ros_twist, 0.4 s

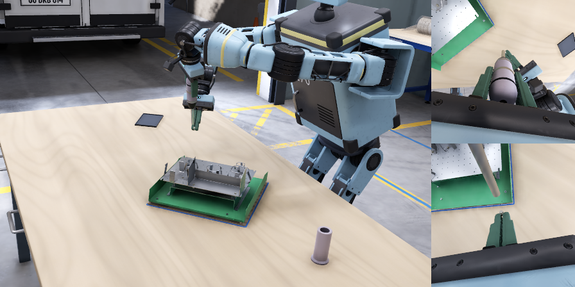R 494 -145 894, 35 50 -79, 80 -60 -3, 2. L 549 -70 1062, -22 -30 -93, 1 -95 30, 36. Base. Camera 1226 1378 1546, -44 -81 -39, -89 45 6

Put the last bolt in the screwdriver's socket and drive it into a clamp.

right_twist: {linear: {x: 0.000, y: 0.000, z: 0.000}, angular: {x: 0.00, y: 0.00, z: 0.00}}
right_gripper: {position: 0.000}
left_twist: {linear: {x: -0.012, y: -0.020, z: -0.024}, angular: {x: -0.04, y: 0.03, z: 0.00}}
left_gripper: {position: 0.000}
cmd_vel: {linear: {x: 0.000, y: 0.000}, angular: {z: 0.000}}
